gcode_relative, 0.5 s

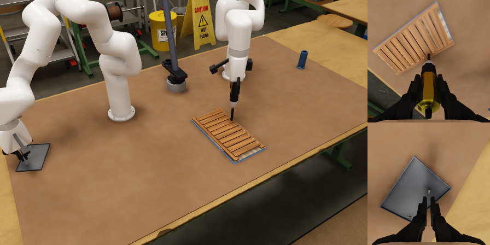R 160 -775 46, 0 0 -100, 26 -97 0, 7. L 389 60 201, 0 1 -100, -87 50 1, 33. Camera 1214 -668 900, -67 39 -64, 51 86 -1

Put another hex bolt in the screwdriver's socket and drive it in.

T1 G91 G1 X4.9 Y0.7 Z-4.4 A-2.0 B7.6 C-0.1 S8.4
T2 G91 G1 X0.0 Y0.1 Z0.0 A0.0 B0.0 C0.0 S0.0
